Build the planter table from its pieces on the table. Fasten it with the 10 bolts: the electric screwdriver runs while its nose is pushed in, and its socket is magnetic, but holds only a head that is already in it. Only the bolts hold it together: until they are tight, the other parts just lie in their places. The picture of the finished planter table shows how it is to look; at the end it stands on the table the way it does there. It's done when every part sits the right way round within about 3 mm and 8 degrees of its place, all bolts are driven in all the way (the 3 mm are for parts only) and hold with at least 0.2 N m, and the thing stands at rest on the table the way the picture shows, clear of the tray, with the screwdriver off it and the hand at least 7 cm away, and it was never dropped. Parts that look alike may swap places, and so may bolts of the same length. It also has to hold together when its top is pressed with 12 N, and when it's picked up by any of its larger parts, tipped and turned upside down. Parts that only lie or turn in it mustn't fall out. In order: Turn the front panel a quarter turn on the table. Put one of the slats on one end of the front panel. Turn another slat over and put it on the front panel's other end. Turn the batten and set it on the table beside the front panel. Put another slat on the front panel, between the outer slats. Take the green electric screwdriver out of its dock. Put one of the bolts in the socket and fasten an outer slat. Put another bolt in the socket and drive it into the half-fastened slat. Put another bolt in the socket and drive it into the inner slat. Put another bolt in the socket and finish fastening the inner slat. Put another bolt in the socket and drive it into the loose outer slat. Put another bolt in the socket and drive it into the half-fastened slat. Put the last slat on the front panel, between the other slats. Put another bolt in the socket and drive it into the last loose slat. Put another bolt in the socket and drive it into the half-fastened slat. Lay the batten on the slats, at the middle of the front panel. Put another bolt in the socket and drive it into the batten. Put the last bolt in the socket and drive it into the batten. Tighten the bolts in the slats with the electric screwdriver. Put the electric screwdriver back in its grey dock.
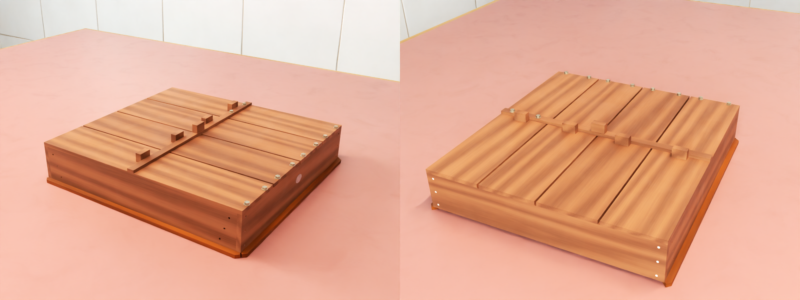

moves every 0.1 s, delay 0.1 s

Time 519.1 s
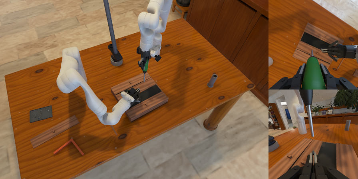C555 R511772440552527581583507445002e426688391 L518728454499600497445497416039e549631527

R517499520
R511500517
R506500511
R502499505
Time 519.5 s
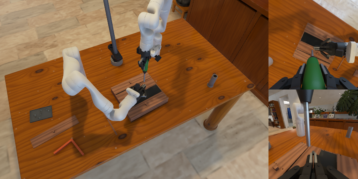C555 R519772448552525581584500446002e430690392 L518728454499600498445497416039e549631527

R500500501
hold
R500500500
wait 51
L501500499
L504501497
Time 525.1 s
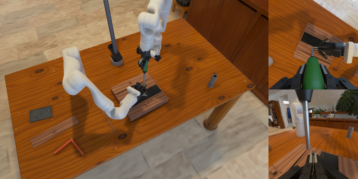C555 R520772449553525581584501446002e430690392 L518728454499600498445497416039e549631527

L506503496
L506503495
L504502497
L502502498
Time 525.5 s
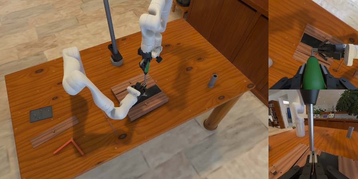C555 R520772449553525581584501446002e430690392 L520729452499600498445497416039e550632525

L500502500
R500499500 L500502500
R500498500500500499500 L500502501500510500500e508502496
L500502501501524500500e518504492
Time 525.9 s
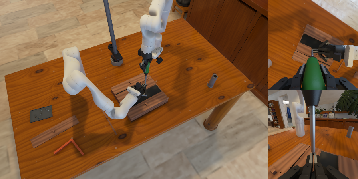C555 R520772449553525581584501445002e431690392 L521730452498600497445497416039e550632525

L500501502501532500500e524506489
R500498500 L501501502501535500500e528508487
L501502502501536500500e531510484
L501502501501537500500e535514480
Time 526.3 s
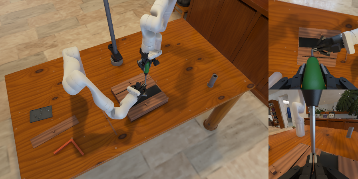C555 R520772449553525581584500446002e430690392 L521730452498600498415497447039e559634522

L501502502501537500500e537519476
L502502501501536500500e539524472
L502502501502535500500e538528468
L502501500502524501500e526523475
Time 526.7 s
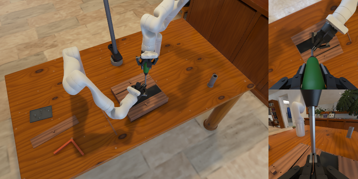C555 R520772449552525581584500446002e431689392 L521730453498600499400498500039e574641513

L501501500
L500502500501489500500e490492507
L499502501500472499500e471478522
L499501501500464499500e462474528
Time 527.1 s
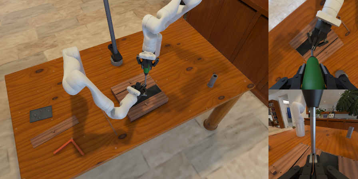C555 R520772449553525581584500445002e430690392 L521730453497600500401497513039e579645508

L499500500500463500500e461478526
L499500500500463500500e463483521
L499500499500464500500e466487518
L499500499499465500500e470490515
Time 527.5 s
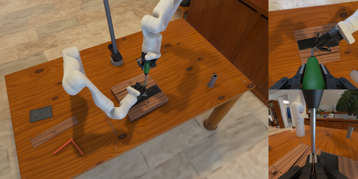C555 R520772449553525581584500445002e430690392 L521731452497600500409497459039e563635519

L499500499499466500500e473493512
L499500499500469500500e476495509
L500500500500480500500
L500501500
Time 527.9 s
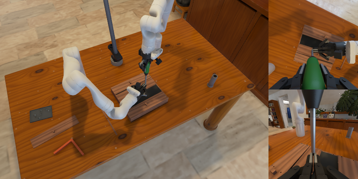C555 R520772449553525581584500446002e430690392 L521731452498600498440498420039e551632524

hold
hold
hold
hold
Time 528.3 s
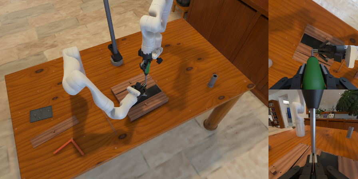C555 R520772449553525581584500446002e430690392 L521731452499600498445498416039e550632524

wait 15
L499500500
L499499500500503500500
L499500501500516500500e510502497
L500500501500528501500e521504493
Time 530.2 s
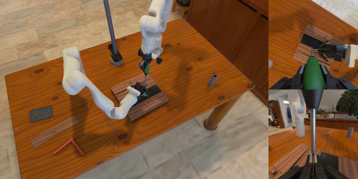C555 R520772449553525581584500446002e430690392 L520730452499600498441498419039e550632524

L501500501500533501500e527506491
L501500501500535501500e530508487
L500500501500536500500e532511484
L500500501501536500500e535515479
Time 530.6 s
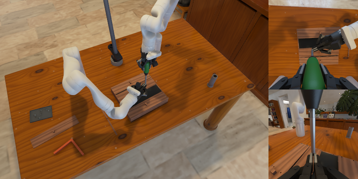C555 R520772449553525581584500446002e430689392 L521731453498600499409498459039e561634520

L501501500501537501500e538521475
L501501500501537501500e540526470
L501500500501531501500e534526472
L500500500500517501500
